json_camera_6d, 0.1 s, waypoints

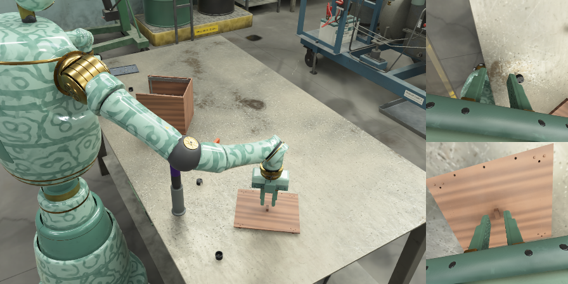R 178 192 1262, 1 81 59, 99 8 -12, 24. L -557 -274 1790, 0 81 59, 100 -6 7, 36. Base. Camera 1711, -1 -80 -59
{"right": {"position": [0.178, 0.192, 1.262], "rotation": [0.144, -0.588, 0.796, 0.990, 0.077, -0.122], "gripper": 0.024}, "left": {"position": [-0.557, -0.274, 1.790], "rotation": [-0.089, -0.587, 0.805, 0.996, -0.056, 0.069], "gripper": 0.036}, "base": [0.000, 0.000, 0.000]}

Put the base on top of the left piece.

{"right": {"position": [0.177, 0.203, 1.269], "rotation": [0.144, -0.588, 0.796, 0.990, 0.076, -0.123], "gripper": 0.024}, "left": {"position": [-0.557, -0.274, 1.790], "rotation": [-0.089, -0.587, 0.805, 0.996, -0.056, 0.069], "gripper": 0.036}, "base": [0.000, 0.000, 0.000]}
